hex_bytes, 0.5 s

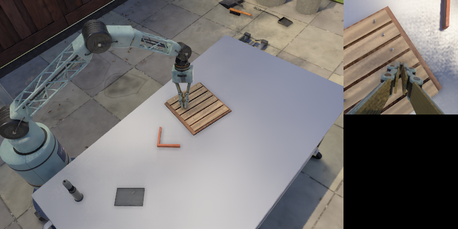R -66 1353 1162, -4 95 -30, -99 -1 10, 5. Base. Camera 1404, -8 78 62, 99 10 0

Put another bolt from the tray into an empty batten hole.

8068147E3800800800FFF800800800
